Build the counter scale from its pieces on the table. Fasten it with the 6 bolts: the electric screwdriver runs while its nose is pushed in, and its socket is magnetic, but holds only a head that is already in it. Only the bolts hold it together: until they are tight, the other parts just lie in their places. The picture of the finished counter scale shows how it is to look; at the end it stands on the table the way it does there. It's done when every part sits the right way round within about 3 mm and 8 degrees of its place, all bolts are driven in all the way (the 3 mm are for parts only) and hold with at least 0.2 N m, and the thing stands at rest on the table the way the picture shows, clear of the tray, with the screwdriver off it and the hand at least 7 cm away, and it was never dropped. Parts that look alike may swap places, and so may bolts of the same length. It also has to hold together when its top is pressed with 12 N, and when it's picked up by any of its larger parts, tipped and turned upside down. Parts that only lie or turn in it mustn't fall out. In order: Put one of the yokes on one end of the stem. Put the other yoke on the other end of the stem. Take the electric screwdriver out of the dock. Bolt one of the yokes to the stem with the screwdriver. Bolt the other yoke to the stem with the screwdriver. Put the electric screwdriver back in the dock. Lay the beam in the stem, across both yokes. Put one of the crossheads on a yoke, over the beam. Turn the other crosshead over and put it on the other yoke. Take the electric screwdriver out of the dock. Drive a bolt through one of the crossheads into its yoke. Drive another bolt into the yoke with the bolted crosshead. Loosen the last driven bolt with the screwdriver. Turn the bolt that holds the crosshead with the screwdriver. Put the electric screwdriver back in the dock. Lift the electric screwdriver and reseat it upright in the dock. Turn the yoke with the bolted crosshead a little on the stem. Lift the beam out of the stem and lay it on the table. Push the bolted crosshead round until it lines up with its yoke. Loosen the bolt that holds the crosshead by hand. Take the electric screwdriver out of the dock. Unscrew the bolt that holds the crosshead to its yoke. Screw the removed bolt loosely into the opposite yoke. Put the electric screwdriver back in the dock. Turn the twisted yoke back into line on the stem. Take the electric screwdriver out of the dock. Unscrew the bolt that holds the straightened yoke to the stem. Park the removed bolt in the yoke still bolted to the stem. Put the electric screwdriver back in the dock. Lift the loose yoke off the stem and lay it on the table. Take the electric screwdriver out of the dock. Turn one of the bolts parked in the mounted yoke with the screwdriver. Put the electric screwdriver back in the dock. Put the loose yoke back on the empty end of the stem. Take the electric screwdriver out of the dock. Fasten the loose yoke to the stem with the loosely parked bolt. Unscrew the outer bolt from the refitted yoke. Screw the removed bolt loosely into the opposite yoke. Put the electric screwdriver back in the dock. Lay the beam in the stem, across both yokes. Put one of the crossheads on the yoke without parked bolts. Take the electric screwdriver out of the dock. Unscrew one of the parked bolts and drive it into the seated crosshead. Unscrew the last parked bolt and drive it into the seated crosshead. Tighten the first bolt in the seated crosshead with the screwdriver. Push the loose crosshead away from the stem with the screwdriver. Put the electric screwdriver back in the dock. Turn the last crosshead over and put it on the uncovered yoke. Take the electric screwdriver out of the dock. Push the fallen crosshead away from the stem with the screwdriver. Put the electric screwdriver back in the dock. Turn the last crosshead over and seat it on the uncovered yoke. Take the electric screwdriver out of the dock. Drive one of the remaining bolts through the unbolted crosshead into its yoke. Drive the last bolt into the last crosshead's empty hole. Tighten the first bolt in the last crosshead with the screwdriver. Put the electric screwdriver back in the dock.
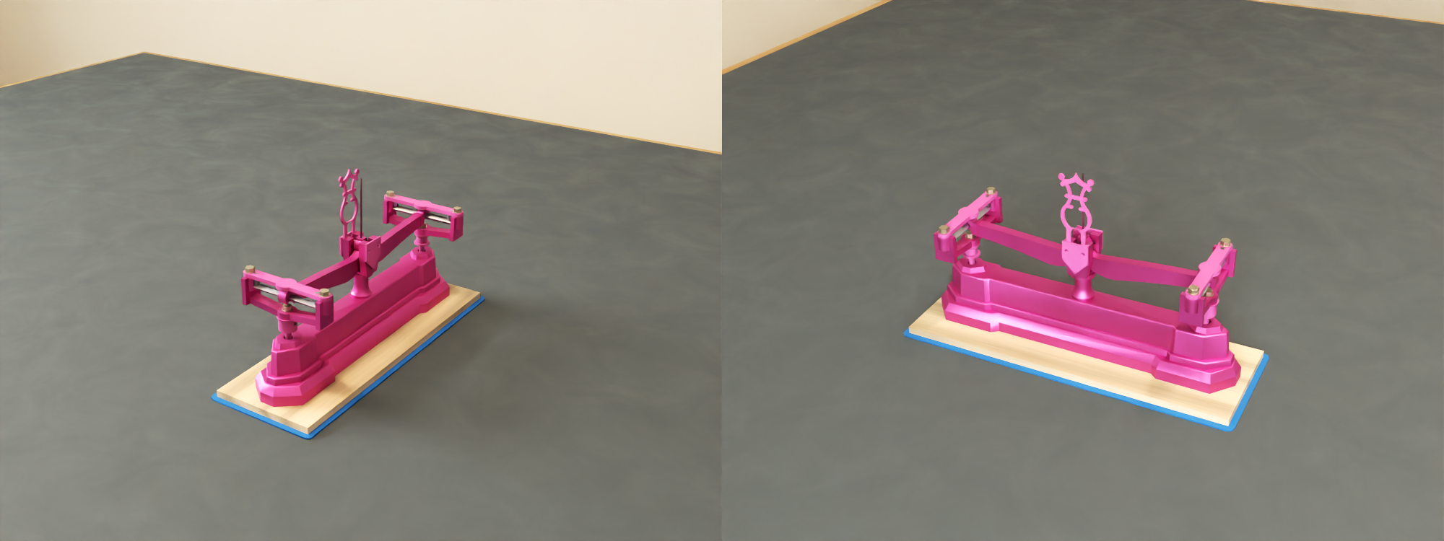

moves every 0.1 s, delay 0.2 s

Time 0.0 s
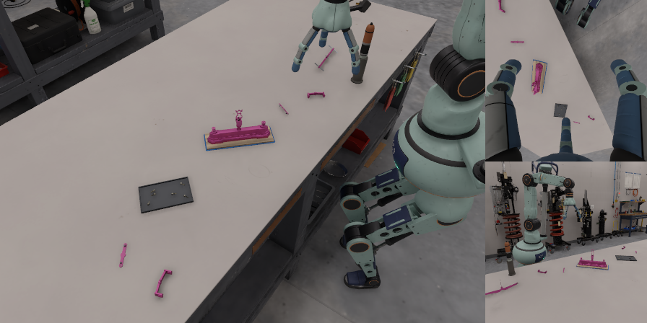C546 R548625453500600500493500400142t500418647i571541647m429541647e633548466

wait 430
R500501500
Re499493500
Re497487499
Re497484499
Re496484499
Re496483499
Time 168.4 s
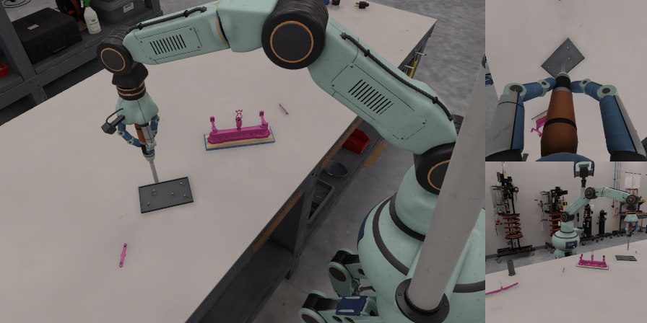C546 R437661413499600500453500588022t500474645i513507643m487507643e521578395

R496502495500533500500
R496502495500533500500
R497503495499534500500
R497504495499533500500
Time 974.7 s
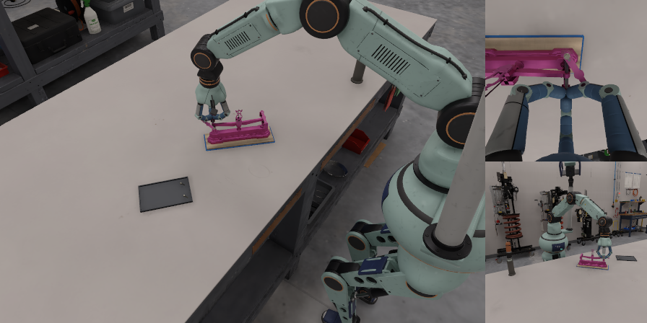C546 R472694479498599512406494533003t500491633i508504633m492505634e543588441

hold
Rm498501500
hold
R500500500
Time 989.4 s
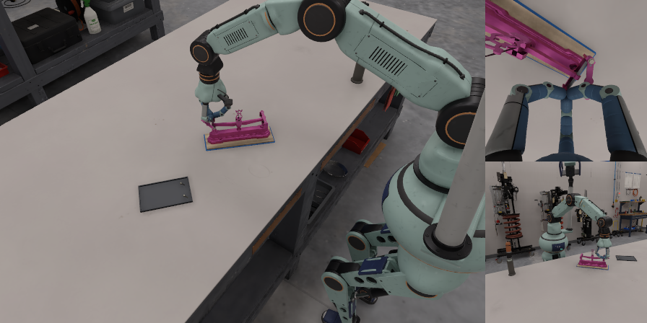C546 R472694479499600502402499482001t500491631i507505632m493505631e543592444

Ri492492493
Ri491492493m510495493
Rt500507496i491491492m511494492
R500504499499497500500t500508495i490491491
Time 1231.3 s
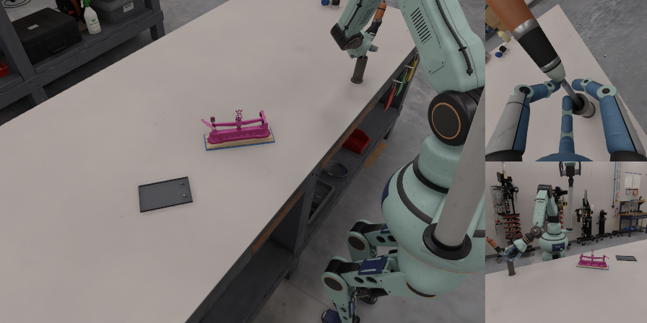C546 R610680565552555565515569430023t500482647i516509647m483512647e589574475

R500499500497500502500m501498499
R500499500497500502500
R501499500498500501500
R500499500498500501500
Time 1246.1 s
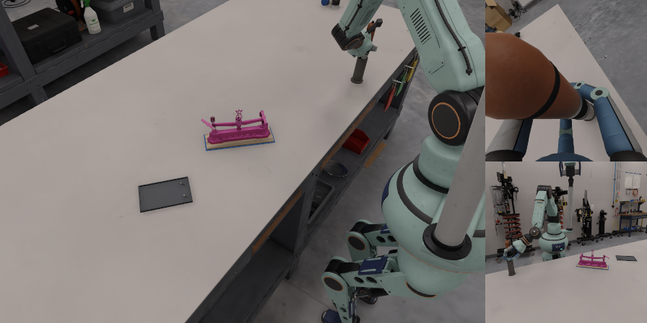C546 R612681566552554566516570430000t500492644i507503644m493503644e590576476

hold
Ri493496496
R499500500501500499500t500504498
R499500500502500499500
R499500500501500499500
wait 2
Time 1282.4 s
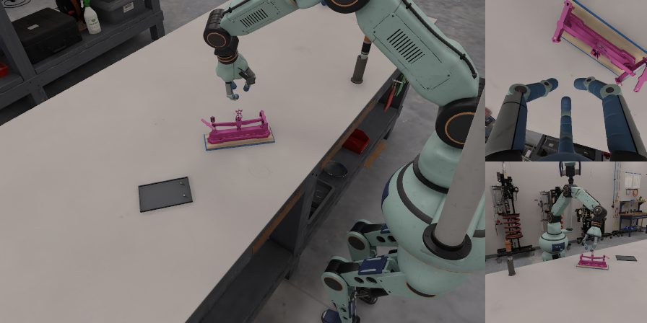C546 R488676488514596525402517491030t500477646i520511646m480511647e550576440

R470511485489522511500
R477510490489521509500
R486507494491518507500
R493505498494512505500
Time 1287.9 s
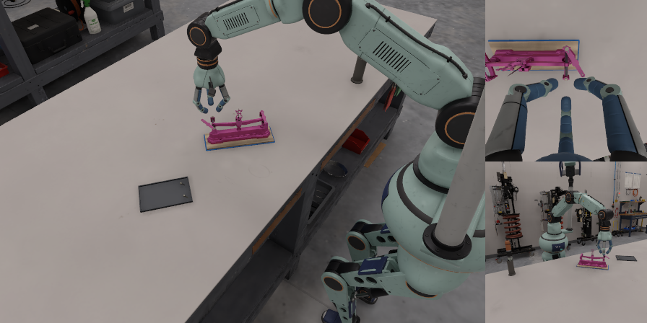C546 R472683479500600500406500534026t500479646i518510646m483510646e545587444

R501504500t500519490i478487485m521488485
R500505500t500513494i484491490m516492490
R500505500t500515492i481490486m520490486
R500505500t500516491i480489485m521490485
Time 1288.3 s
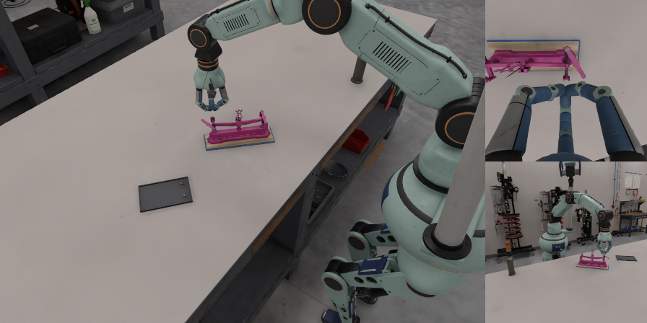C546 R473684479500600500406500534000t500492641i506502640m495502639e545588444

R500505500i479489484m521489484
R500506500t500517489i478489483m522489483
R500505500
R500504500t500518489m523489482
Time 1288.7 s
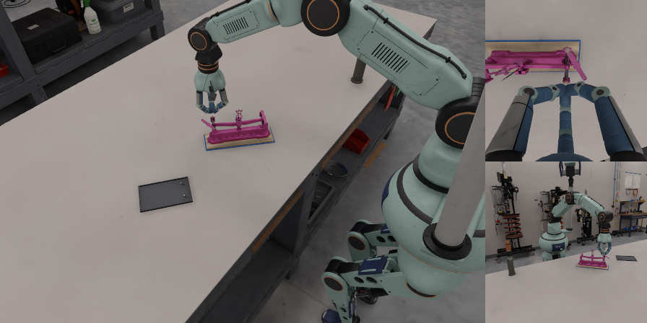C546 R473686479500600500406500534000t500492642i505502641m495501641e544589444

Rm522489482
R500501500t500520486i475487479m525487478
Rt500521486i475486478m526486478
Rm526486477
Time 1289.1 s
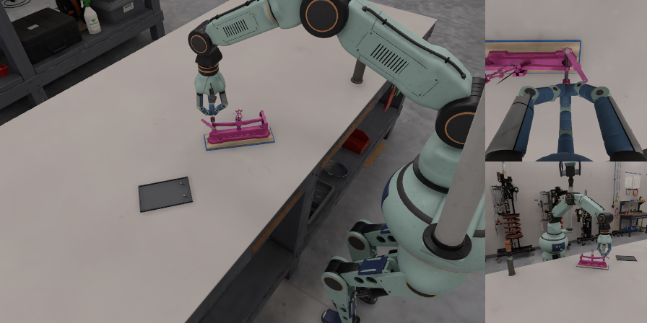C546 R473688479500600500406500534000t500493642i505502641m495502641e544589444

Rt500521485i474486477
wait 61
R500502500
R500503500
R500504500
R500505500
R500505500
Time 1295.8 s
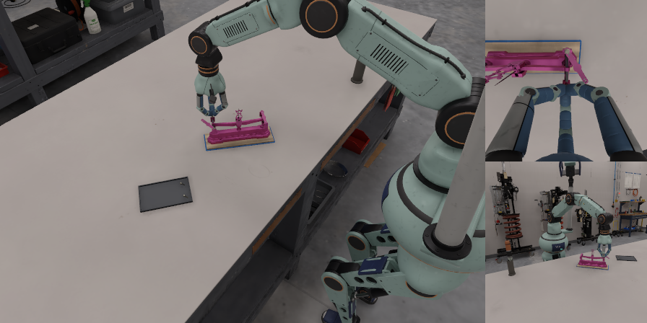C546 R472689479500600500406500534000t500493643i505502641m495502641e544590444

R500503501
R500502501
R500502500
R499503499
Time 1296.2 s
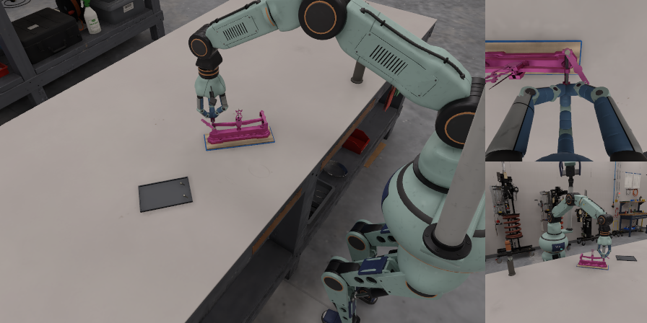C546 R473691479500600500406500534000t500493643i505502641m495502641e543591445

Rm527486477
R500500500
hold
Rm527486476
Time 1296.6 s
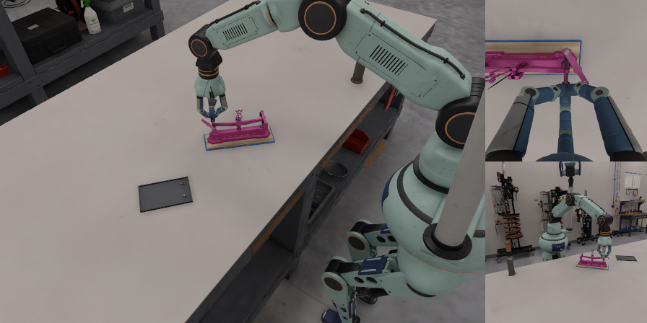C546 R472691479500600500406500534000t500493643i505502641m495501641e543591444

hold
hold
hold
hold
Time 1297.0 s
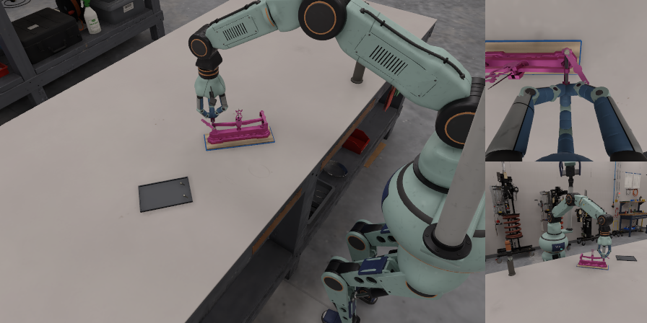C546 R472691479500600500406500534000t500493643i505502641m495501641e543591444

hold
hold
R500502500
R500505500
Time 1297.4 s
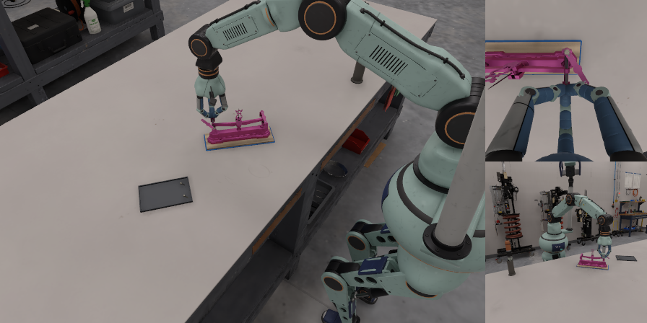C546 R472691479500600500406500534000t500493643i505502641m495501641e543591444

R500507500
R500508500
hold
R500509499
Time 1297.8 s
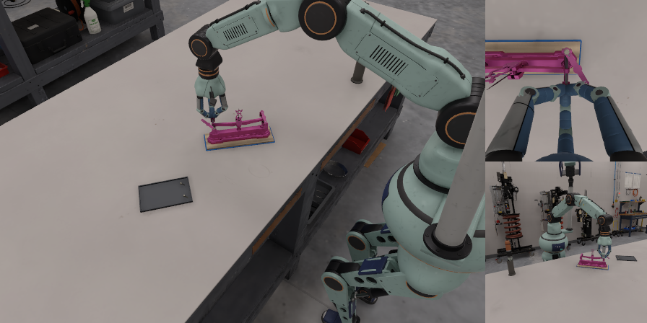C546 R472691479500600500406500534000t500493643i505502641m495501641e543591444

hold
hold
R501510500
hold
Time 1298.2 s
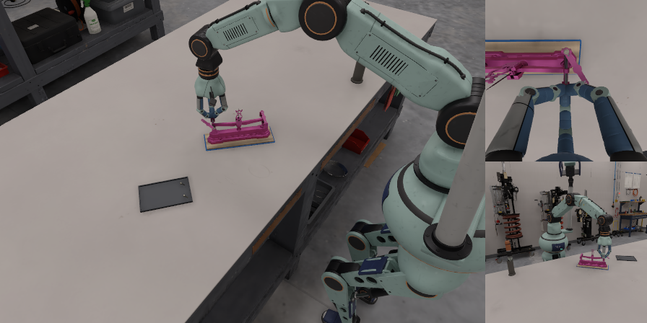C546 R472691479499600500406499534000t500493643i505501641m495501641e543591444

Rm526487477
hold
hold
hold
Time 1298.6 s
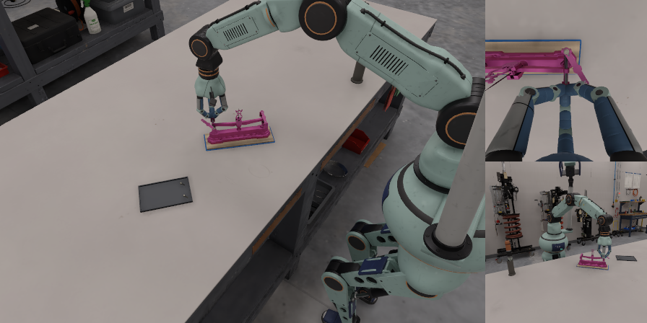C546 R472691479499600500406499534000t500493643i505501641m495501641e543591444

hold
hold
hold
hold
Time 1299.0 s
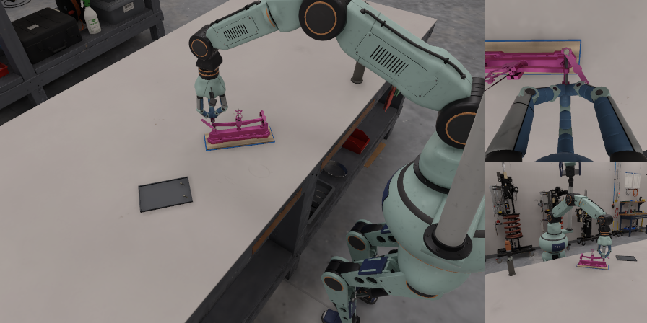C546 R472691479499600500406499534000t500493643i505501641m495501641e543591444

hold
hold
hold
R500513499
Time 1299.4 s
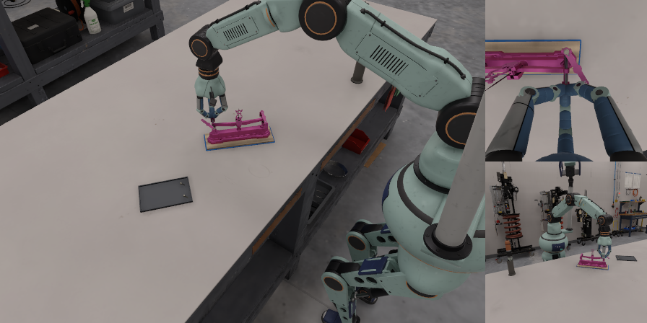C546 R472691479499600500406499534000t500493643i505501641m495501641e543591444

R500516499
R501518499t500519487i477489482m523489482
R501520499t500516490i481491487m520491487
R501522499t500512494i486494492m515494492
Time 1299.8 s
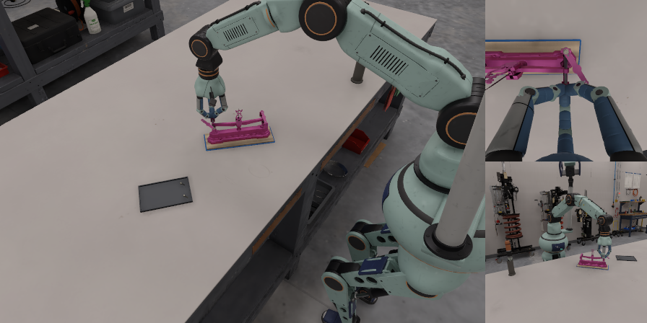C546 R472691479499600500406499534000t500492643i505501640m495500640e543592444

R501522499t500508496i490497496m513496494
Rt500508496i493496498m512498495
R500520500i496495500m517498493
R500520501t500507497i501498505m513501496
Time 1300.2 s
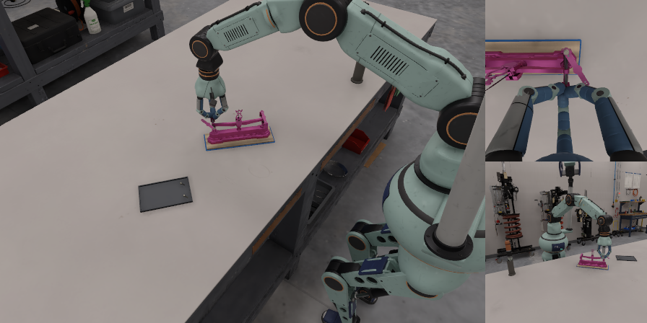C546 R472692479499600500406499534001t500489645i501503636m488499643e543592445

R500520502t500505498i505499506
R500521502t500506498
R500522502t500507497i504499506m517502494
Rt500508497i504499507m518502493
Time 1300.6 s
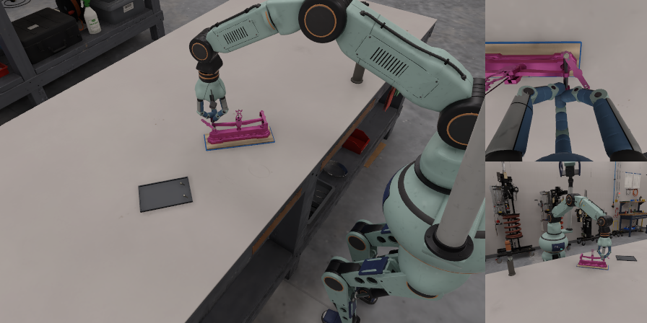C546 R472693478499600500406499534004t500490644i496501633m485496644e543593444

Rt500509496i504499507m519502492
R499514502m517498491
Rt500511495i510508513m516497492
Rt500514493i508507511m518494491
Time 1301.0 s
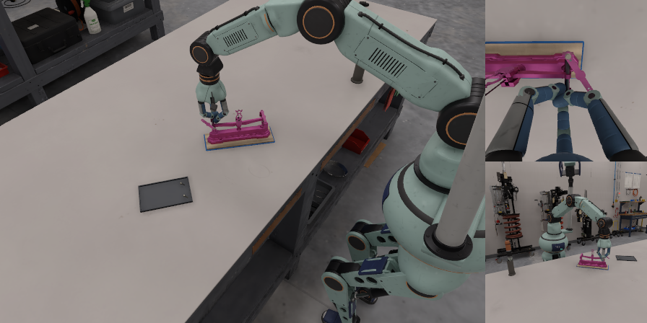C546 R473695479500600500406500534006t500490644i488491627m492500643e542594445

Rt500516492i504506509m520493490
Rt500519490i502505507m522492488
Rt500518491i501504506m523491487
Rt500521489i500504505m525490485
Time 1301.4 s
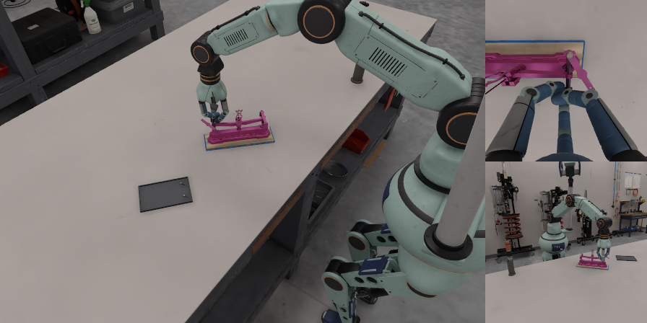C546 R473695479500600500406500534008t500489646i489490629m491501644e543593445

Rt500522487i500503503m526489483
Rt500523486i500503503m528488481
Rt500524486i499503502m529487480
Rt500524485m530487478
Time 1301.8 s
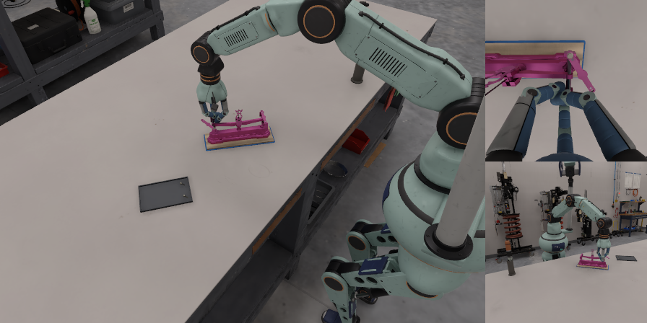C546 R473696479500600500406500534007t500491646i486489630m492501645e542593445

Rt500525484i500502501m531486477
Ri500500501
Ri506502506m533492479
Rt500516489
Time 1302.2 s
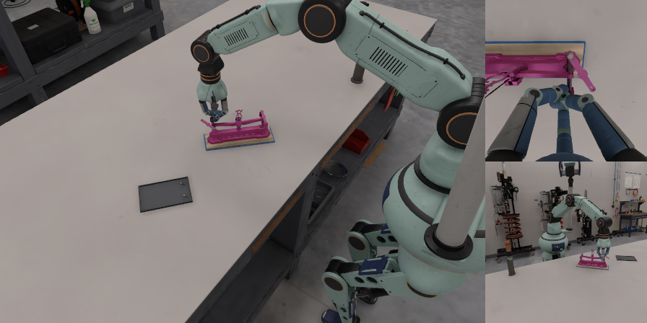C546 R473696478500600500406500534007t500498643i479489625m493494642e542594445

Rt500516491i507505512m534497478
Rt500516492i504503509m535495475
Rt500493509i525516525m506511502
Rt500516495i499501505m536491470
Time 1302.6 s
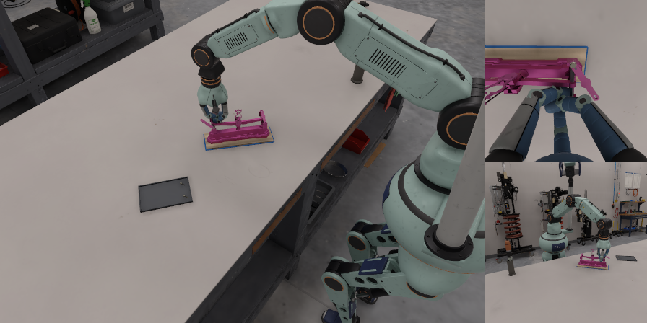C546 R474697478501600500406501533011t500505637i479487624m494491644e542594445

Rt500518492i497500501m540489465
Rt500492507i521514516m500510502
Rt500488508i525518523
hold
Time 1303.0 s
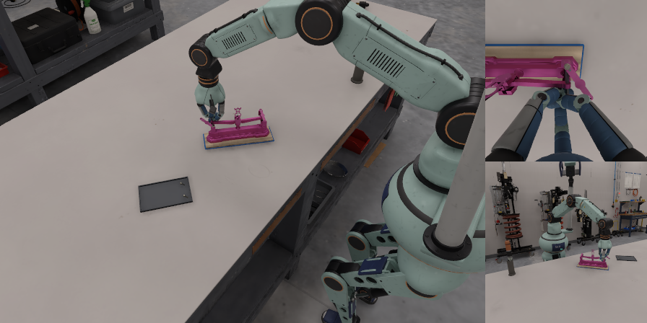C546 R472697478499600500406499534017t500509639i477484622m498487642e542594445

Rt500524483i485494486m538487464
Rt500497503i516511512m506504499
hold
Rt500527481i487491486m544478460
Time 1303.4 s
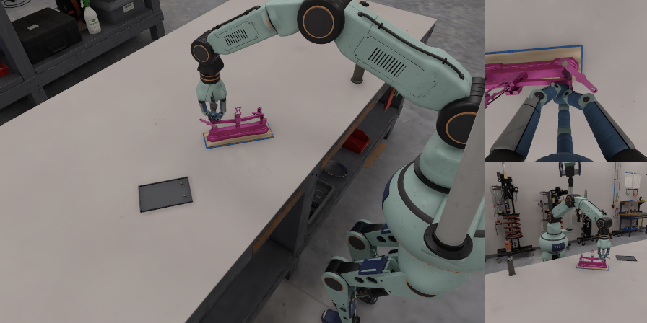C546 R473696479500600499406500534005t500498646i485493634m488502650e542594445

Rt500499500i515507510m508498497
Rt500530476i484490482m543478458
Rt500528478i489492487
hold
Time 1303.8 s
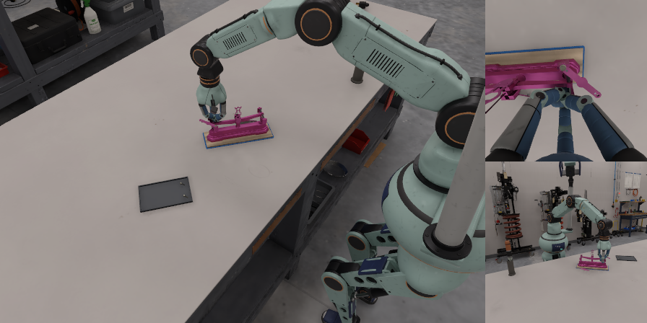C546 R473698479500600500406501534002t500500645i483492632m493500648e542595445

Ri497496497
Ri502500503m543478457
hold
Ri501500502
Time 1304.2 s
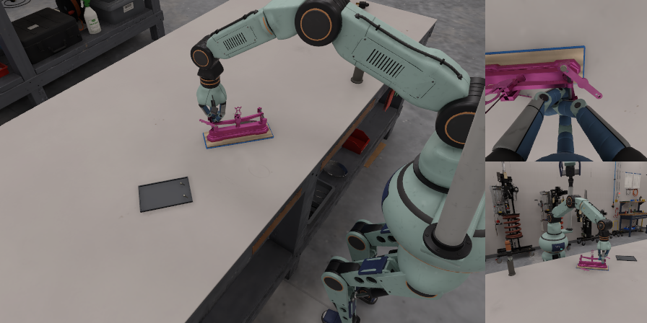C546 R473699479501600500406501534012t500503645i472485621m493502649e542595445

hold
hold
hold
R497497499i501500500
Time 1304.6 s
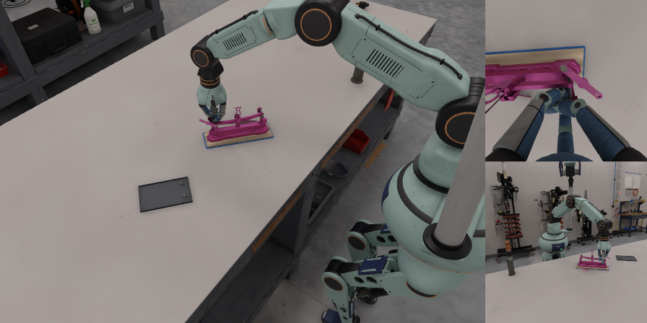C546 R473699479501600500406501534012t500503645i473485623m493502649e542595445

R498496499
R498495498
R499493498
R499492498
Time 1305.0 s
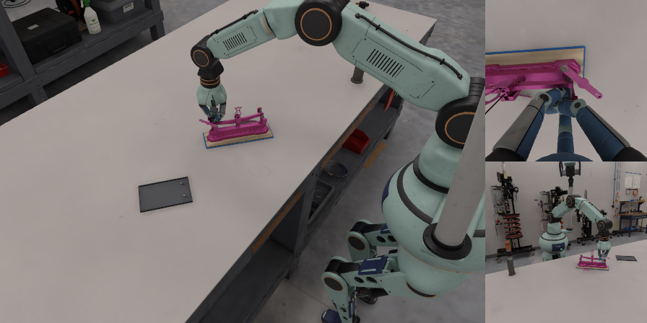C546 R473699479501600500406501534012t500503645i473485623m493502649e542595445

R499490498
R498489498
R499503500500500500500
Ri501500501
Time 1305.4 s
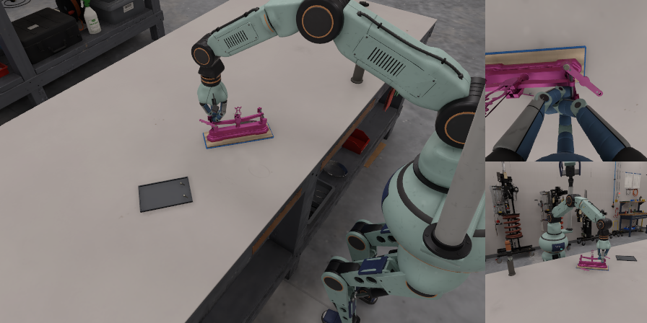C546 R474696479500600500406500534012t500504645i473485623m493502649e543592445

R499504500t500523480i502500502m542478459
Rt500522481i501499502m543480458
Rt500518485i502499502m538485463
Rt500517486
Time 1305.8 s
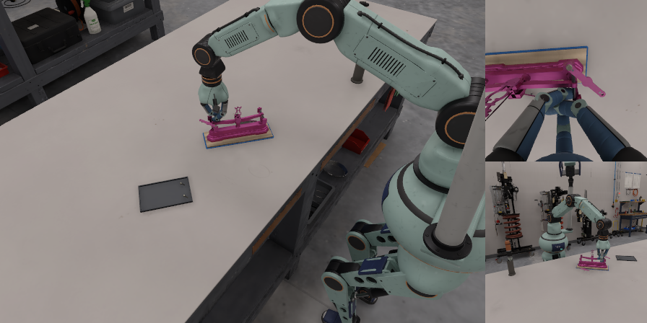C546 R475698479501600500406501534015t500510640i472486622m497495646e543593445

Ri501498500
hold
hold
Ri502498501
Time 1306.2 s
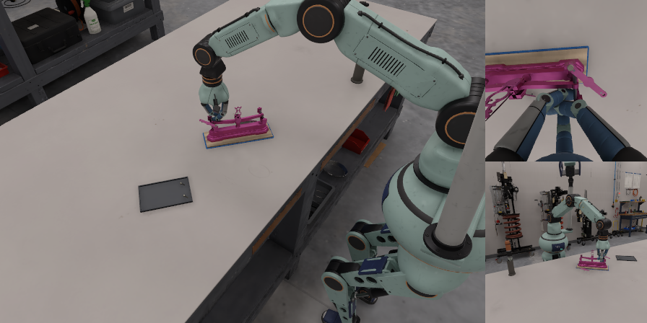C546 R475698479501600500406501534015t500510640i472486622m497495646e543593445

hold
R493493498t500517485
R489484498
R489482497500499502500i503499503m537486464
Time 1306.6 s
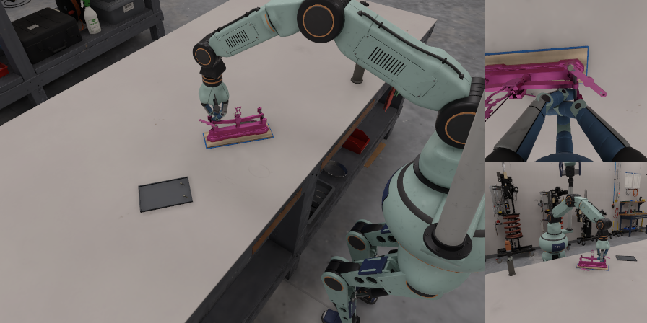C546 R475697479501600500406501534016t500510641i471486622m497495646e543593445

R491481498501499502500t500486508i531516526m499510503
R499487499t500501501i510503512m527489472
R500491500t500476515i532515527m491509505
R500493500t500478513i529514524m493508503
